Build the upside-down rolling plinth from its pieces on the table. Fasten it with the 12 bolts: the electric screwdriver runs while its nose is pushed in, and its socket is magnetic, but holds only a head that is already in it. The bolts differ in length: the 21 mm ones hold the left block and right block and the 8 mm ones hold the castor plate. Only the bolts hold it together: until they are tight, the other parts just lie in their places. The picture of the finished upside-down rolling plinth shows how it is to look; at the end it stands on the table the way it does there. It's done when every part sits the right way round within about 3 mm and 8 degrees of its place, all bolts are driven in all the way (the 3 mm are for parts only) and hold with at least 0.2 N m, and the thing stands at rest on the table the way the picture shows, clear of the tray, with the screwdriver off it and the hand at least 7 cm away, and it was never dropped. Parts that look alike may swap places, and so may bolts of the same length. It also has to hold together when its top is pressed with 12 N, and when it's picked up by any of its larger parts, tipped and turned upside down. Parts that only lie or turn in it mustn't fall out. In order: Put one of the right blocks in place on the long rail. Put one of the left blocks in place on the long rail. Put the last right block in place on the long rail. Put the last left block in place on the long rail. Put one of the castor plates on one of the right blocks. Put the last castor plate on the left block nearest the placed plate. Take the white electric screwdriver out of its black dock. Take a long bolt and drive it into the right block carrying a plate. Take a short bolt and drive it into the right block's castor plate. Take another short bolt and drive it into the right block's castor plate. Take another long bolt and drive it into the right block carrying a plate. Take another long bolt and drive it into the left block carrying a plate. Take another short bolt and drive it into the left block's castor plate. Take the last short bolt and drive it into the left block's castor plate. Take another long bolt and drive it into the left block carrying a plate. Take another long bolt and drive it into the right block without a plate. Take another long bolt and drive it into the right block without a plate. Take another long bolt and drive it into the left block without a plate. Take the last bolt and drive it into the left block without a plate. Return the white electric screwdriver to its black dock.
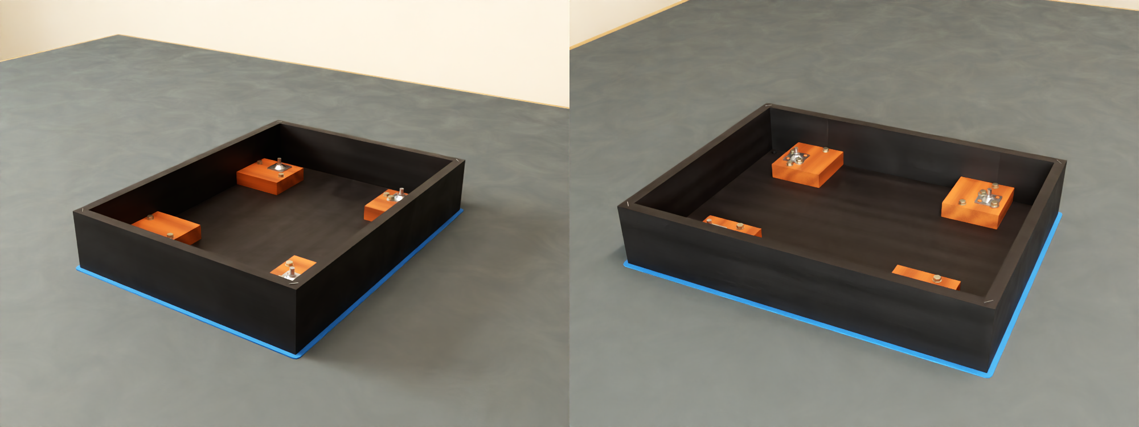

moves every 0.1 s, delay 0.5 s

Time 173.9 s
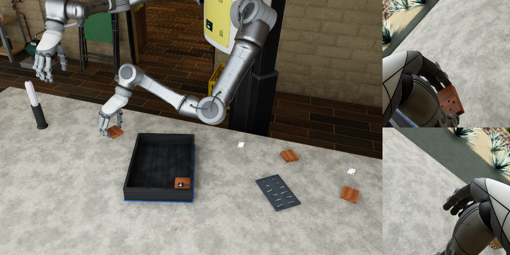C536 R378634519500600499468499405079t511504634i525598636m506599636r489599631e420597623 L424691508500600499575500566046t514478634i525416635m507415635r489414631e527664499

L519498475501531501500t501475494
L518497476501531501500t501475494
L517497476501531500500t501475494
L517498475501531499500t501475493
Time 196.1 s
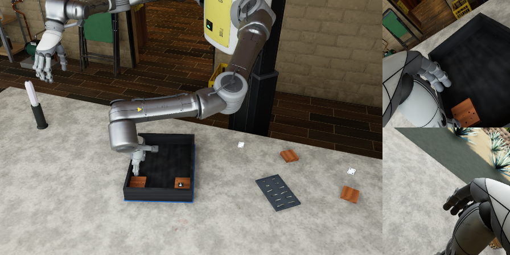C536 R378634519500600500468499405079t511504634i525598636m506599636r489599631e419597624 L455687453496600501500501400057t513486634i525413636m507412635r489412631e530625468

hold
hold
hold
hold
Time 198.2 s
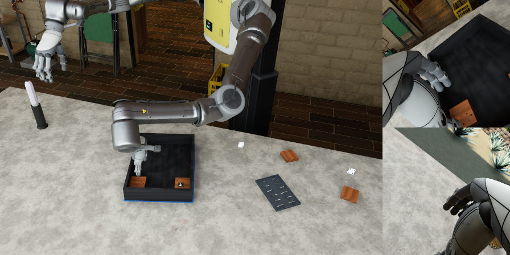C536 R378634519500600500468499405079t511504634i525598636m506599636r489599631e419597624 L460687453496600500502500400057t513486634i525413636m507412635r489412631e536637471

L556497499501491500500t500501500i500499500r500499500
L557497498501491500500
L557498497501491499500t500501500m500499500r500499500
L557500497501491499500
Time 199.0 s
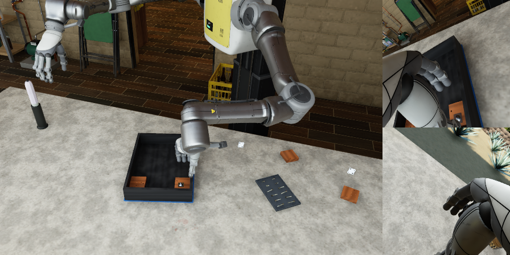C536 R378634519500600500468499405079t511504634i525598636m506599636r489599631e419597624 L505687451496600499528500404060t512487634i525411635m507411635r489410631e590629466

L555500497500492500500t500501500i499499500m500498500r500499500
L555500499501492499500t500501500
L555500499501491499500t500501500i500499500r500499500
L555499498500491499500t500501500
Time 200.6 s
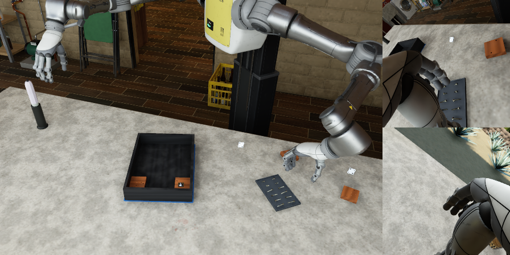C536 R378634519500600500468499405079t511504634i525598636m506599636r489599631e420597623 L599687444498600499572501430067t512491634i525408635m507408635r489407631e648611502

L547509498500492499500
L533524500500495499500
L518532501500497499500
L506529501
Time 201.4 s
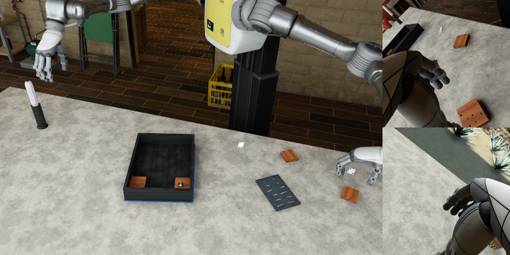C536 R378634519499600499468499405079t511504634i525598636m506599636r489599631e420597623 L640693443498600500586502449070t512492634i525406635m507406635r489405631e649618507

hold
hold
hold
hold
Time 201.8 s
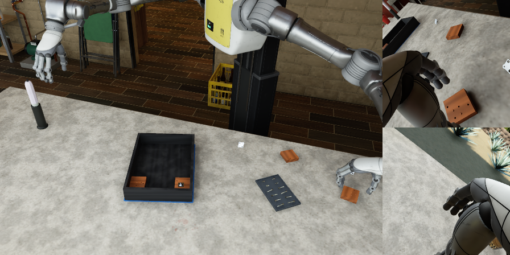C536 R378634519500600500468499405079t511504634i525598636m506599636r489599631e420597623 L641700442499600500586501449070t512492634i525406635m507406635r489405631e648621507

hold
hold
hold
hold
hold
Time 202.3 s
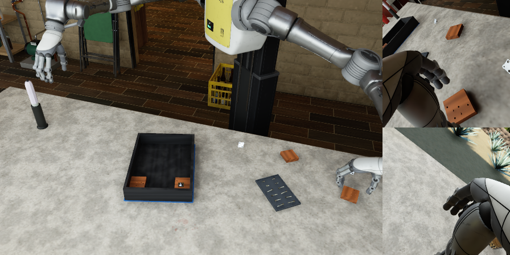C536 R378634519500600500468499405079t511504634i525598636m506599636r489599631e420597623 L640700443499600500586501449070t512492634i525406635m507406635r489405631e648621507

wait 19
L500503502
L499509503t500499500i500501500m499501500r500501500
L499514504
L499517504t500498500i500503500
L499516504i500502500r500503500
L500513503t500491500i500505500m500502500
L500507502t501484499i500509500m500505500e496502496
Lt500501500i500500501m500502500
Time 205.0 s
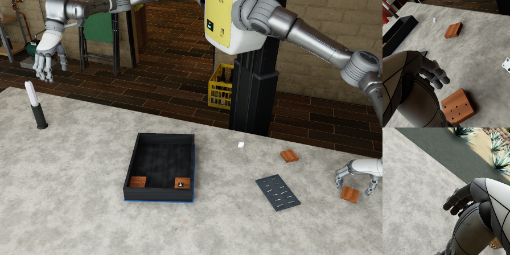C536 R378634519500600500468499405079t511504634i525598636m506599636r489599631e420597623 L640704443499600500586501449069t512492634i525406635m506406635r489406631e647623507

Lt499506500
Lt500502500i500501500m500501500r500501500
Lt501493500i500508499m500505500r500505500
Lt502488500i500511499m500508500r500508500
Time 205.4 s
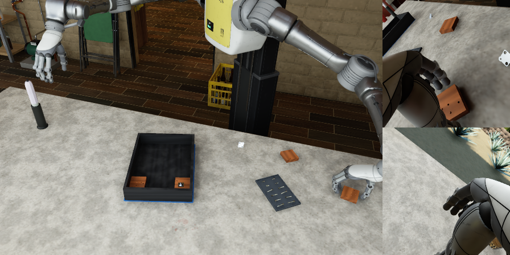C536 R378634519500600500468499405079t511504634i525598636m506599636r489599631e420597623 L640710444499600500586501449057t513483634i525412635m506409635r489409631e645626506

Lt501495500i500505500m500510500r500510500
L500498501t500499500i500501500m500503500
L500491501t501489498i499506499m501500500r500501500
L500482501t502476495i499511498m500501499r500502500
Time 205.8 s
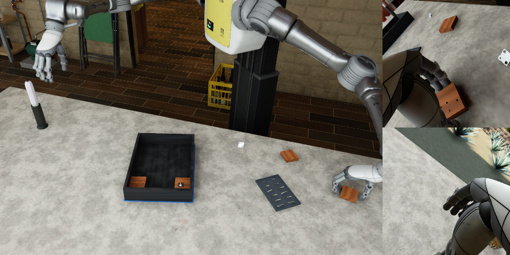C536 R378634519500600500468499405079t511504634i525598636m506599636r489599631e420597623 L640710444499600500586501449055t513484634i525414635m506411635r489410631e645626506

L500471501t502471494i499514498m500504499
L501463502500501500500t502474494m500505499
L501458501t502473494i499518497m500508499r500504499
L501458500t502474493m500508498r500505499
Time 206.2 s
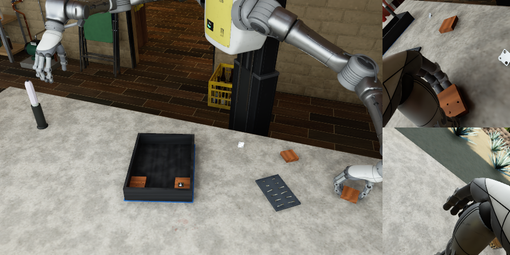C536 R378634519500600500468499405079t511504634i525598636m506599636r489599631e420597623 L640709444499600500586501449048t513482634i525418635m506417635r489417631e646625506

L500457501t502474493e508475503
L499457502t502473493
L499457501t502473493
L500459501t502473493
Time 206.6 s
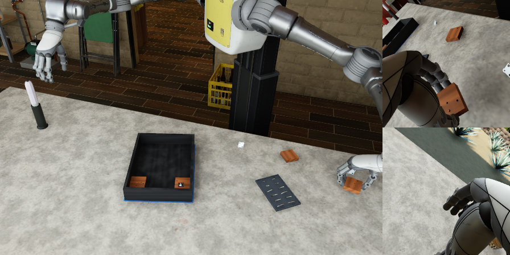C536 R378634519500600500468499405079t511504634i525598636m506599636r489599631e420597623 L640694444500600499586500448046t514479634i525417635m506416635r489416632e651617509

L500465501t502473493i498517497e502494502
L500474501t502473493
L501485501t502473493
Lt502473493
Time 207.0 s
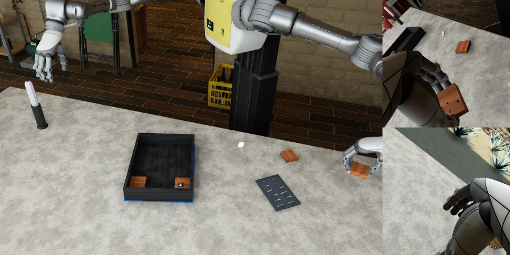C536 R378634519500600500468499405079t511504634i525598636m506599636r489599631e420597623 L640676444500600499586500448046t514479634i525418635m507417635r489416631e654606512

Lt502473493
Lt502473493
Lt502473493
Lt502473493
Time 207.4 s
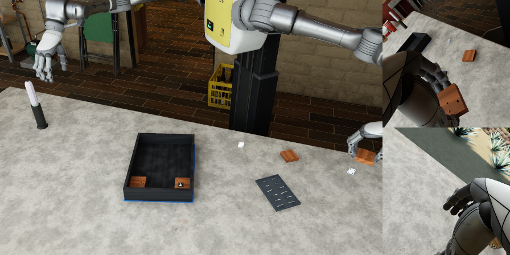C536 R378634519500600500468499405079t511504634i525598636m506599636r489599631e420597623 L639665444499600499586500448046t514479634i525418636m506417635r489417631e656603513

Lt502473493
Lt502473493
Lt502473493
Lt502473493
Lt502473493
Lt502473493
Lt501473493
Lt501473493
Lt501473493
Lt501473493
Lt501473493
Lt501473493
Lt501473493
Lt501473493
Lt501473493
Lt501473493
Lt501473493
Lt501473493
Lt501473493i499517496
Lt501473493
Lt501473494
Lt501473493m499506499
Lt501473493i499516497
Lt501473493
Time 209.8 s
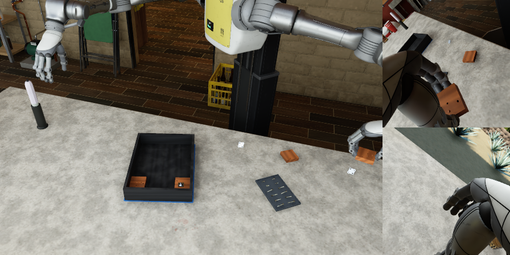C536 R378634519500600500468499405079t511504634i525598636m506599636r489599631e420597623 L640665444499600500586501448046t514479634i525418636m506417635r489417631e656603513

Lt501473493
Lt501473493
Lt501473493 B500500503
Lt501473493 B500500511
Lt501473493 B500500523
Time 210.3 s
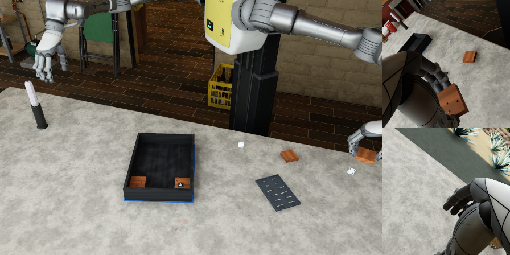C536 R378634519500600500468499405079t511504634i525598636m506599636r489599631e420597623 L640665444499600500586501448046t514479634i525418635m506417635r489417631e656603513

Lt501473493 B500500535
Lt501473493 B500500545
Lt501473493 B500500554
Lt501473493 B500500563
Lt500473493m500506499 B500500569
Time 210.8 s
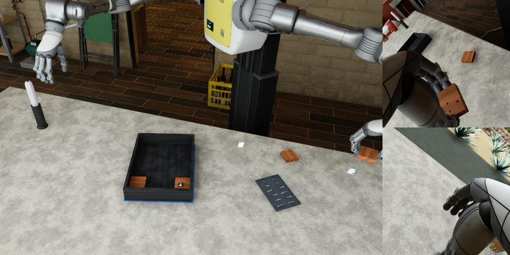C536 R380634515500600499470499405079t511504634i525598636m506599636r489599631e420597621 L643665446499600500587500450046t514479634i525418635m506417635r489417631e657603514

Lt500473493 B500500575
Lt500473493 B500500578
L500499502t500473493 B500500580
Lt500473493 B500500579
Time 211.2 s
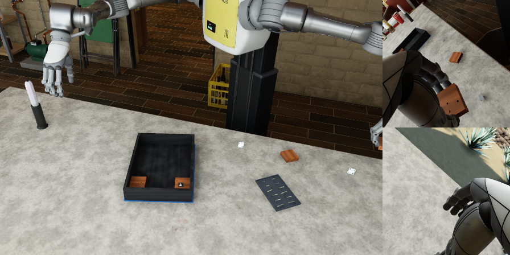C536 R399634487500600499486499401079t511504634i525598636m506599636r489599631e420597597 L670665463499600500594501466046t514479634i525418635m506417635r489417631e673603534

Lt500473493 B500500577
Lt500473493 B500500574
Lt500473493 B500500567
Lt500473493 B500500560
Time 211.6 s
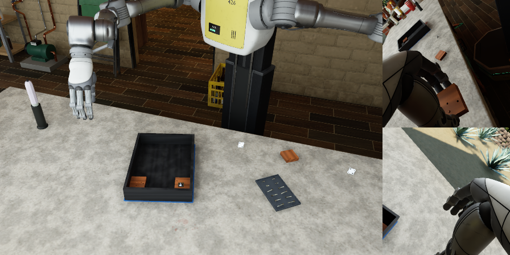C536 R432634455500600500509500400079t511504634i525598636m506599636r489599631e428597567 L702665493499600500599501488046t514479634i525418635m506417635r489417631e688603562

Lt500473493 B500500551
Lt500473493 B500500542
Lt500473493 B500500531
Lt500473493 B500500519
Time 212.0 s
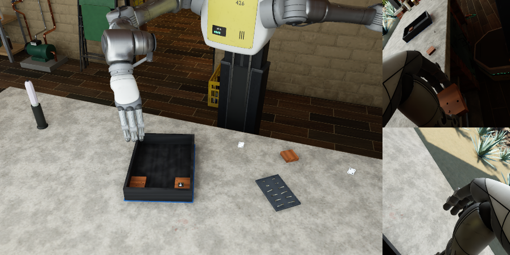C536 R466634434500600500528500404079t511504634i525598636m506599636r489599631e438597546 L723665523499600499600501507045t514479634i525418635m506417635r489417631e695603586

Lt500473493
Lt500473493 B500495501
Lt500473493 B500488499
Lt500473493 B500480500
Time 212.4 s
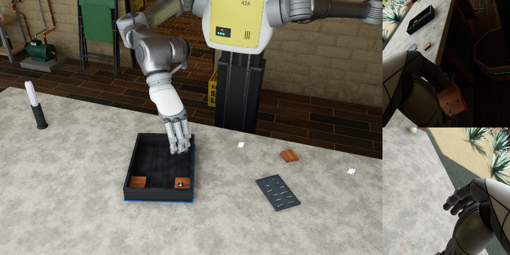C536 R494634423500600499542500409079t511504634i525598636m506599636r489599631e452597526 L734665550499600499597501522045t514479634i525418635m506417635r489417631e698604611

Lt500473493 B500472500
Lt500473493 B500463500
Lt500473493r501504499 B500456500
Lt500473493 B500450501
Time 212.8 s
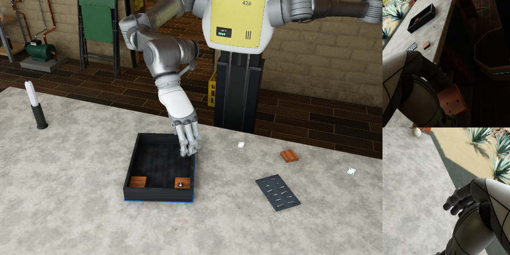C536 R495634422500600500544500410079t511504634i525598636m506599636r489599631e451597526 L734666552499600499597501524045t514479634i525418635m506417635r489417631e696603613

Lt500473493 B500445501
Lt500473493 B500439501
Lt500473493 B500435501
Lt500473493 B500432501
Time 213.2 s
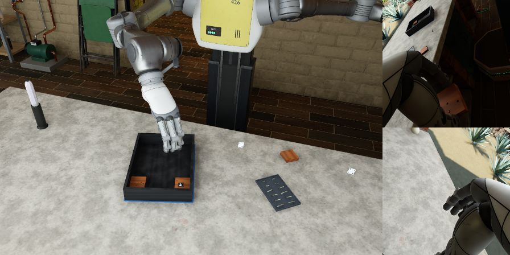C536 R480634427500600499544500410079t511504634i525598636m506599636r489599631e436597531 L719665558499600499597501524045t514479634i525418635m506417635r489417631e682603619

Lt500473493 B500430501
Lt500473493 B500428501
Lt500473493 B500427501
Lt500473493 B500427501
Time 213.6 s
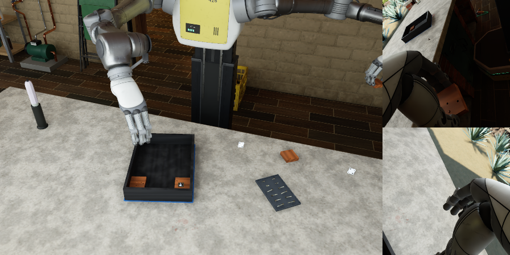C536 R457634435500600499544499410079t511504634i525598636m506599636r489599631e413597538 L695665567499600499597501524045t514479634i525418635m506417635r490417631e658603627

Lt500473493 B500430501
Lt500473493 B500432501
Lt500473493 B500435501
Lt500473493 B500440501
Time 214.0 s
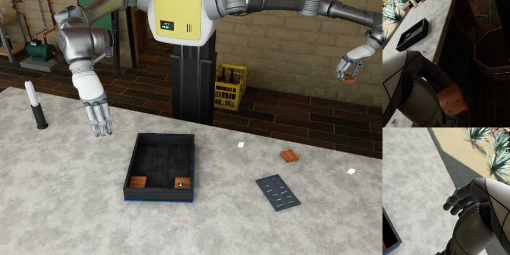C536 R429634445500600499544499410079t511504634i525598636m506599636r489599631e384597548 L667665577499600499597501524045t514479634i525418635m506417635r490417631e629603637

Lt500473493 B500445501
Lt500473493 B500451501
Lt500473493 B500457501
Lt500473493r499503500 B500465501
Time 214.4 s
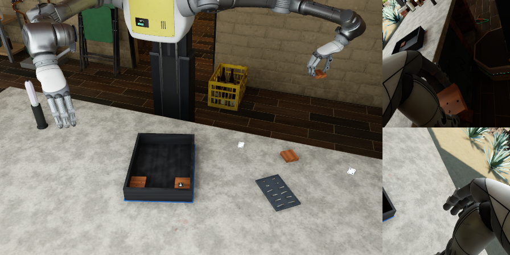C536 R401634454500600499545499411079t511504634i525598636m506599636r489599631e357597557 L639665587500600499597501525045t514479634i525418635m506417635r490417631e601604647

Lt500473493 B500472500
Lt500473493 B500481500
Lt500473493 B500489500
Lt500473493r500504499
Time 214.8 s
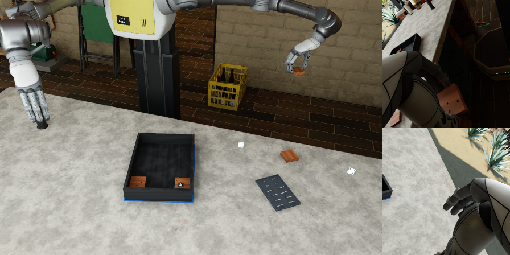C536 R381634461500600499545499411079t511504634i525598636m506599636r489599631e337597563 L619665594500600499597500525045t514479634i525418635m506417635r490417631e581604654

Lt500473493
Lt500473493
Lt499473493
Lt499473493
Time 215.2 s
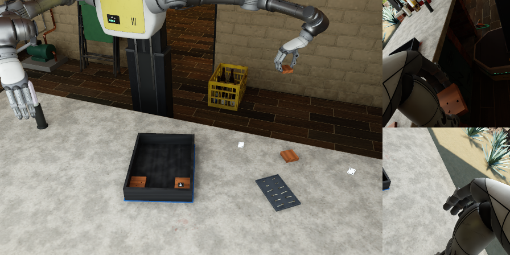C536 R373634464500600499545499411079t511504634i525598636m506599636r489599631e329597566 L610665597500600499597500525045t514479634i525418635m506417635r489417631e572604657

Lt499473493
Lt499473493
Lt499473493
Lt499473493
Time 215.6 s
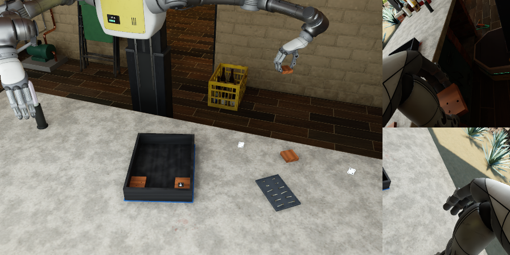C536 R374634463500600499545500411079t511504634i525598636m506599636r489599631e328597566 L611665597499600499597501525045t514479634i525418635m506417635r489417631e572604657

Lt499473493
Lt499473493
Lt499473493
Lt499473493
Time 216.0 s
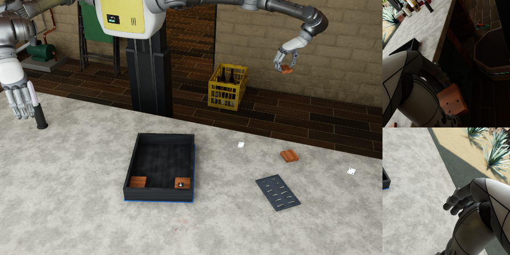C536 R373634463500600499545499411079t511504634i525598636m506599636r489599631e328597566 L610665597500600499597501525045t514479634i525418635m506417635r489417631e572604657

Lt499473493
Lt499473493
Lt499473493m500507498
Lt499473493
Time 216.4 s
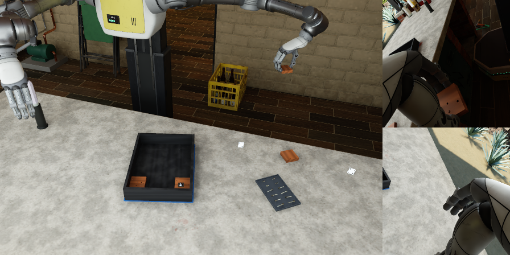C536 R373634463500600499545499411079t511504634i525598636m506599636r489599631e328597566 L610665597500600499597501525045t514479634i525418635m506417635r489417631e572603657

Lt499473493
Lt499473493
Lt499473493
Lt499473493
Lt499473493
Lt499473493
Lt499473493
Lt499473493
Lt499473493
Lt499473493
Lt499473493
Lt499473493r501503500
Lt499473493
Lt499473493
Lt499473493
Lt499473493
Lt499473493
Lt499473493
Lt499473493
Lt499473493
Lt499473493
Lt499473493
Lt499473493
Lt499473493
Lt499473493
Lt499473493
Lt499473493
Lt499473493
Lt499473493
Lt499473493r499504500
Lt499473493
Lt499473493
Lt499473493r500504499
Lt499473493i498517496
R498499503 L497499500t499473493
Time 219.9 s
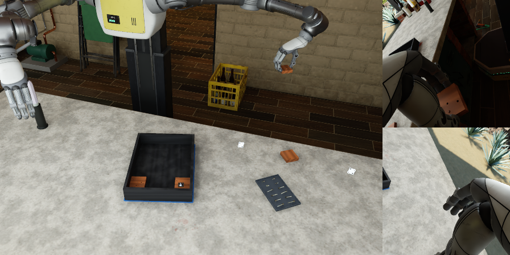C536 R373634463500600499545499411079t511504634i525598636m506599636r489599631e328597566 L610665597500600499597501525045t514479634i525418635m506417635r490417631e572603657

R492502509500498500500 L489501496500498500500t499473493
R484505517500497500500 L479502490500495500500t499473493m500506499e495515508
R475508525500495500500 L467503483500492500500t499473493e491527512
R469509531500494499500 L458505478499491500500t499473493i499516497e488536512
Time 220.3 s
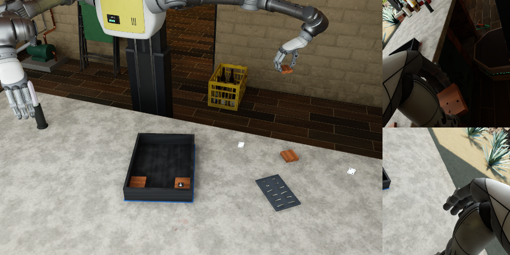C536 R373634463500600499545499411079t511504634i525598636m506599636r489599631e328597566 L610665597500600499597501525045t514479634i525418635m506417635r489417631e572603657

R465512535500493499500 L454506474499490500500t499473493e487535509
R464513537501492500500 L453506472499489500500t499473493e487537504
R465514536501492500500 L454506473499489501500t499473493
R465514536501492500500 L454507474499489501500t499473493e489528501
